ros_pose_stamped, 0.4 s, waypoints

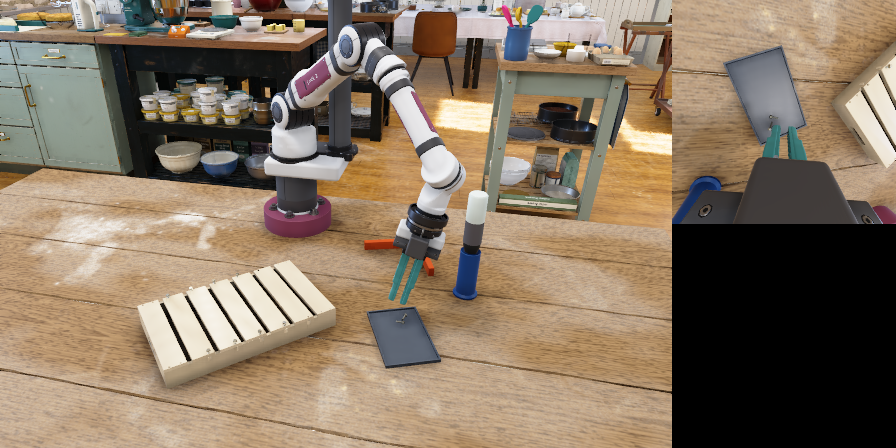R 336 297 817, 11 -23 -97, -5 -97 23, 10. Camera 1113 360 1376, -86 -20 -47, -23 97 0
pose: {position: {x: 0.3363, y: 0.2966, z: 0.8168}, orientation: {x: 0.991, y: -0.017, z: 0.060, w: 0.116}}
gripper: {position: 0.0102}

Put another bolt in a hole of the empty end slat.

pose: {position: {x: 0.3223, y: 0.3125, z: 0.7893}, orientation: {x: 0.982, y: -0.163, z: 0.093, w: 0.018}}
